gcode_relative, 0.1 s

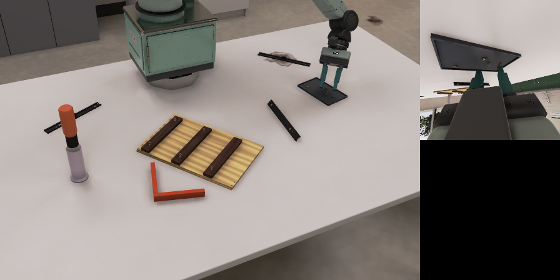R 320 445 35, 46 -45 -77, 70 72 0, 34. Camera 1382 -508 884, -70 34 -63, 42 91 2

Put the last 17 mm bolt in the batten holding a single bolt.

G91 G1 X-0.7 Y0.5 Z0.8 A-2.3 B-2.4 C0.1 S34.1
